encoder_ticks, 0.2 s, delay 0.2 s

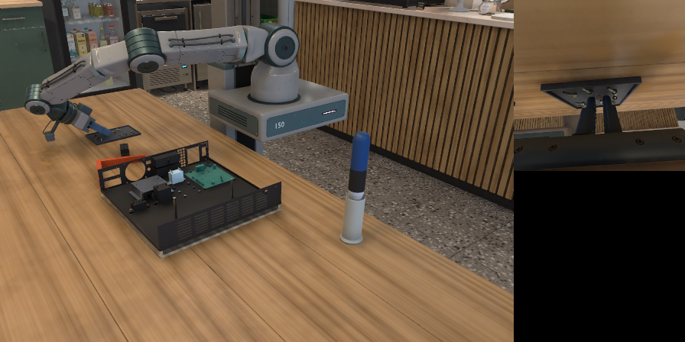R joints 98 85 -47 50 17 99 -44, -250 -435 779, -4 79 -62, -100 -5 0, 10. Torso joints 500. Base. Camera 1146 -868 1304, -72 54 -43, 59 81 0
3168,3012,1513,2620,2242,3176,1548,10,500,0,0,2048

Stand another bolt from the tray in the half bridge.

3169,3012,1513,2619,2242,3176,1548,0,500,0,0,2048
